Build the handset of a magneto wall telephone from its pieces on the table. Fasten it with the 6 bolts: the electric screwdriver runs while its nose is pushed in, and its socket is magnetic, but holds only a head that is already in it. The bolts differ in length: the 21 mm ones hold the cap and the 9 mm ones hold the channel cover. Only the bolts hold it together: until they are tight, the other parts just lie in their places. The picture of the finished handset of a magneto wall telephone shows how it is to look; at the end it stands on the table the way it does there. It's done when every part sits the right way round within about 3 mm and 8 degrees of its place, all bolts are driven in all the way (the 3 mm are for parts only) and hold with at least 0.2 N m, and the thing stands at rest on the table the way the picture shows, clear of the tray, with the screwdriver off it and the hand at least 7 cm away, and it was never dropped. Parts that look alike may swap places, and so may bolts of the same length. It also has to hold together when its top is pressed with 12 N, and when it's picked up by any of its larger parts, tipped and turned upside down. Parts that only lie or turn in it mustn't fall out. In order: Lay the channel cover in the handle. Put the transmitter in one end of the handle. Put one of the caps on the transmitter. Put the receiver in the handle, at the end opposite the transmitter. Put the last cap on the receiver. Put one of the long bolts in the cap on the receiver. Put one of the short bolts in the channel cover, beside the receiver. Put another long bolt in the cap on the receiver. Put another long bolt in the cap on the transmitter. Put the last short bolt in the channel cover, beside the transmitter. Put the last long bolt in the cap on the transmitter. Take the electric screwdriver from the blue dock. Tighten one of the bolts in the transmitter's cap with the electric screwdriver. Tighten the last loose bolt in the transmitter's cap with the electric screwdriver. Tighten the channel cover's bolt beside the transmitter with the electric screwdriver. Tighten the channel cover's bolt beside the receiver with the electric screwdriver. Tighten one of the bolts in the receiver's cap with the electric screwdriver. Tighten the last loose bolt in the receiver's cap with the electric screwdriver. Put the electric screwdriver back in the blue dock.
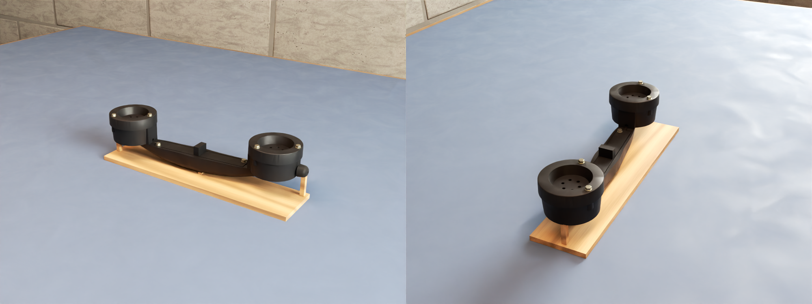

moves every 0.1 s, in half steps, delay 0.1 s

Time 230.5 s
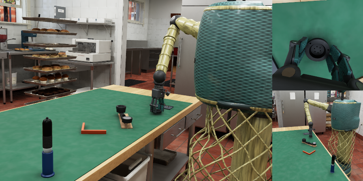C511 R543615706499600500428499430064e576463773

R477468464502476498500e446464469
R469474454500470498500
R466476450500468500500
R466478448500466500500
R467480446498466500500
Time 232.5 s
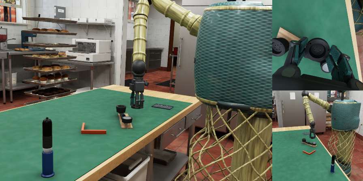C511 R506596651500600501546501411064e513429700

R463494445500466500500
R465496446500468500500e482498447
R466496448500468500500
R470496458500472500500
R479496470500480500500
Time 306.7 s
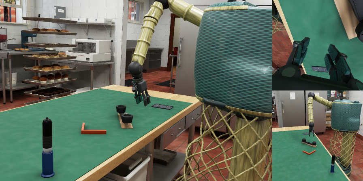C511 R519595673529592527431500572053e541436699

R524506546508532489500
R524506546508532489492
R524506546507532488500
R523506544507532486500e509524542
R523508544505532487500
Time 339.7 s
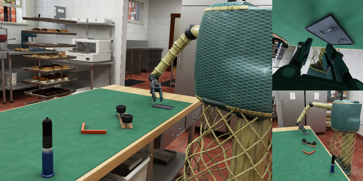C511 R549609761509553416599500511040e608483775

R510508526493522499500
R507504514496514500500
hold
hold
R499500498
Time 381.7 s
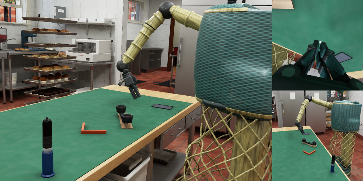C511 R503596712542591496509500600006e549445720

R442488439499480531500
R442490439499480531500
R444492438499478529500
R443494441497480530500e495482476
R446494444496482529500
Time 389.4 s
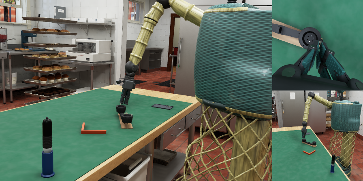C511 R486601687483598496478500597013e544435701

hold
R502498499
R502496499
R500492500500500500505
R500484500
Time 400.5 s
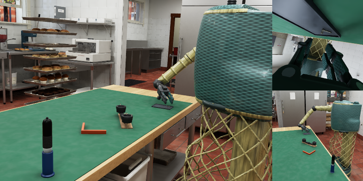C511 R568610754531537412594500533040e635505780

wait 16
R499502498500500500494
R499504498
R499508498500498500488
R499508498
R498510496502498499493
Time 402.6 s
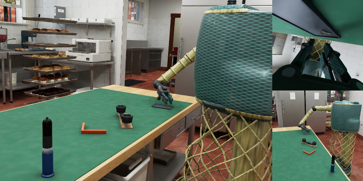C511 R568611753531537413594500534027e633506780

R500510496502498499500
R501510497500498500496
R499510498
R499510498
R500510500
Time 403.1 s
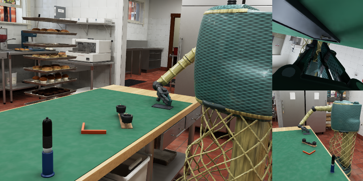C511 R568614753532537413594500535013e631508779

R500508500
R499506498
R499506498
R499506498
R499504498
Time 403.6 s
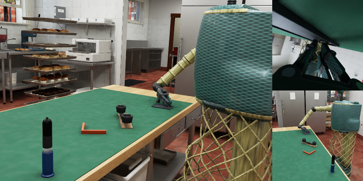C511 R568617753532537413594500535013e630509779

R499500498
hold
hold
hold
hold
hold
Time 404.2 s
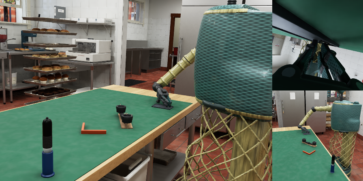C511 R568617753532537413594500535013e630509779

R499498498
hold
R499498498500498500487
hold
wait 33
R499496498
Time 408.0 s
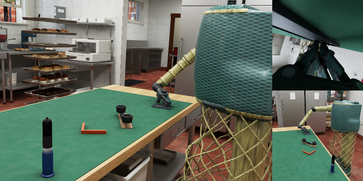C511 R568616753533537413593500536006e630509779

R499490498
R497480495
R489468485505500502500
R474460473511500504500
R455458457513500505500
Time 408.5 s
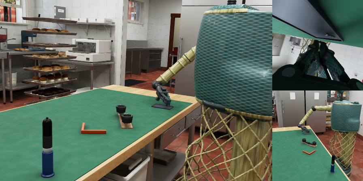C511 R565610750533541415593500536006e631503780

R443460445519498507500e489460501
R438466439521498508500
R437468437520500508500
R433466434520500508500e466458494
R432470433522498509500
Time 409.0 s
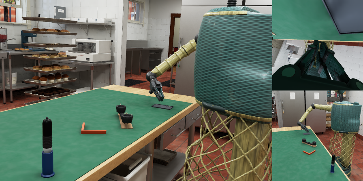C511 R548601734531558425593499537006e624492779

R432474433522498509500
R435482434520500510500e454466487
R435484434520500510500
R434486432520500510500e438464477
R431486429522498509500
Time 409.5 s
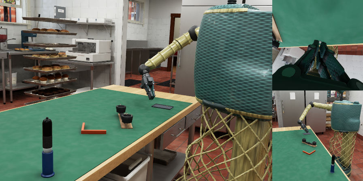C511 R530596715526575439592500539006e608481774

R429488430522498509500e425462467
R428490433520500510500
R431496431520500510500
R431498431520498510500e415464448
R430498432520498510500
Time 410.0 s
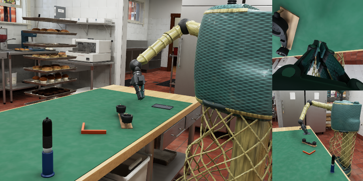C511 R510594696520587456591500540006e585470762

R430502432520498510500e413464433
R428502433523498511500e411464425
R430504432521500512500
R431504431520500510500
R430506434520498510500e415468406
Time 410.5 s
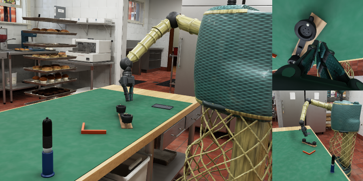C511 R491595677512596474591500542006e561460740

R430510433520498510500
R433512434520498510500e426478396
R441512442520498510500
R458506458513500509500e458488427
R477502475507500505500
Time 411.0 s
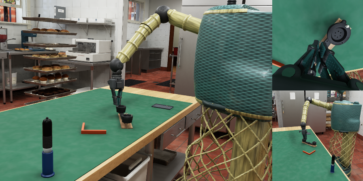C511 R475598661505600491590500543006e542455715

R491502491504500503500
R497500499
hold
hold
hold
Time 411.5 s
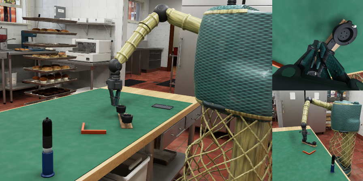C511 R473598660503600493590500543006e541455712

hold
hold
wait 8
R502500499
R505504502
R512510503
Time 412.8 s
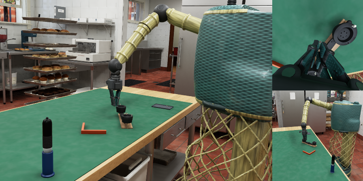C511 R474598660503600493590500543006e541455712

R523518507
R531526509e503506510
R535530508
R535530508
R532526507
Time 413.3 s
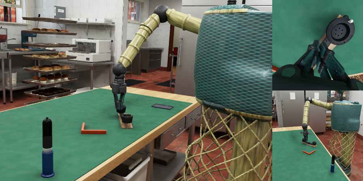C511 R482605662503600493590500543006e541456714

R526522508
R516516506
R508510503
hold
hold
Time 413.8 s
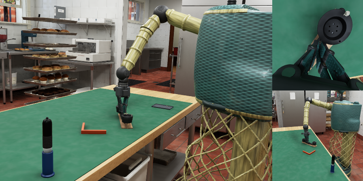C511 R486609663503600493590500543006e541456713

R500500500
hold
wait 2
R500502500
R500504500
R500506500
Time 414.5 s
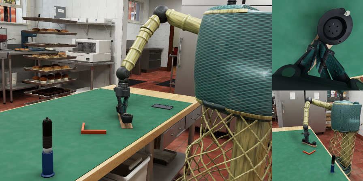C511 R486610663503600493590500543006e541457713

hold
R499504498
hold
R500504500
R500504500e502510508
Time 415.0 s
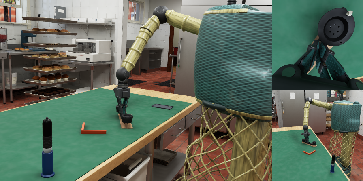C511 R486611663503600493590500543006e540457713

hold
R500500500e498498496
hold
hold
hold
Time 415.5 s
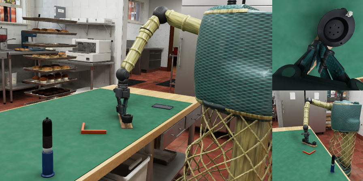C511 R486611663503600493590500543006e540458713

hold
hold
hold
hold
R501500502
hold
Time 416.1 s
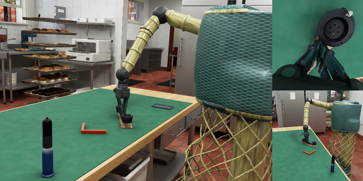C511 R486611664503600493590500543006e541458713

R501502502
hold
R500502500503498501500
R500502500505498502500
R500502500508500503500
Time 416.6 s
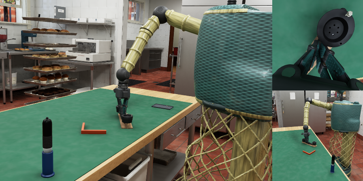C511 R486611664503600494590500544006e540457711

R500502500509500505500
R500502500509500505500
R500502500508500503500
R499504498505500502500
R500504500
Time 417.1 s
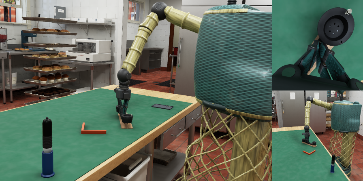C511 R486612663500600502590500544006e536452701

R500504500
hold
hold
hold
hold
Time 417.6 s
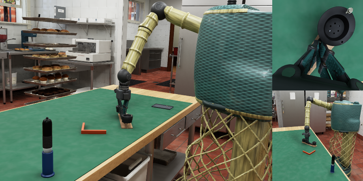C511 R486613663500600502590500544006e536453701

hold
R500500500501500502514
R500500500501500502508
hold
hold
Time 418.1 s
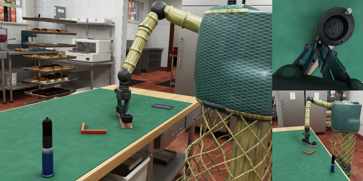C511 R486612663499600502590500544014e536452700

hold
R500500500
R500496500500500500505
R500486500
R500476500500500500518
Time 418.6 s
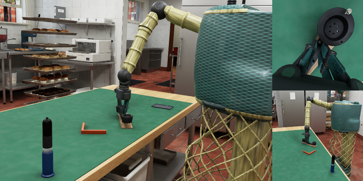C511 R486611663499600502590500544019e537451700

R499470498
R499466498502500499505e514480511
R500470500
R501478502
R500488500
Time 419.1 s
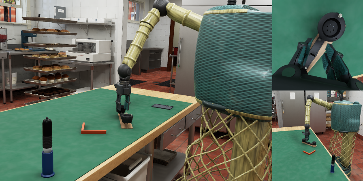C511 R486604663499600503590500544040e540446702

R500496500
hold
hold
hold
hold
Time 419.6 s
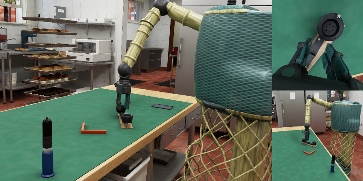C511 R486603663499600502590500544040e540445702

hold
hold
hold
hold
hold
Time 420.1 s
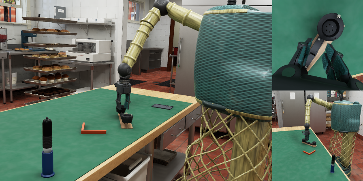C511 R486603663499600503590500544040e540445702

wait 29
R503494501497498499500
R509484509495496498500
R518472523491490495500
R531456536485484492500
R544450550481478487500
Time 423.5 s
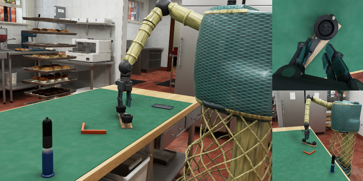C511 R490597668503600496586500550040e548445716

R553454564478476486500e590530637
R557464568477476484500
R561472571478474482500e586544610
R562478570480474481500
R565484571482474480500e571542575
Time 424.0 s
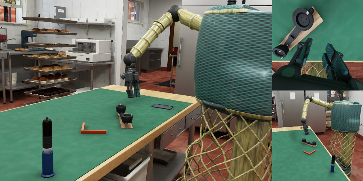C511 R506587686520596479572500569040e571453747

R565486571483474479500
R567490575483474477500e555534549
R564492574484474476500
R562498574486474476500e535528532
R560500575487474477500
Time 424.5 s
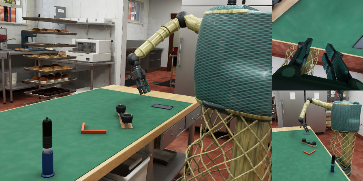C511 R523584707544586472553501585040e586462760

R564504578488474475500e520526519
R564508578490474474500
R563510576492474473500e507524510
R564514574492474473500
R564522574494474474500e495526504
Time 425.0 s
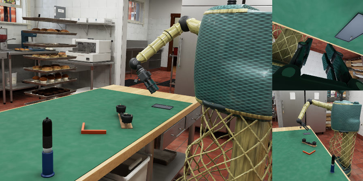C511 R541586728567570477532501595040e591468764

R563528572496472473500
R560532569496472473500e483532497
R557538568498472472500
R553548565498472472500e470546492
R548556559500474473500
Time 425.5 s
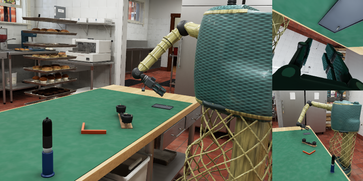C511 R557596747586550493508501600040e587477764

R543566553501474475500e439544469
R533562542502476477500
R519544526503482483500
R511528515503488492500
R506514508503494496500
